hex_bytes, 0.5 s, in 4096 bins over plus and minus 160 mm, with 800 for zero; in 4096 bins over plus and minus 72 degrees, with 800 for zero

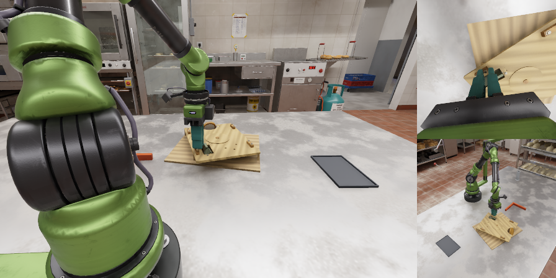R -34 253 512, 0 100 0, 16 0 99, 11. Camera 314, -1 43 90, 100 1 0

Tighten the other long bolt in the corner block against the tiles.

80A81F80A7FC7FF598E0D
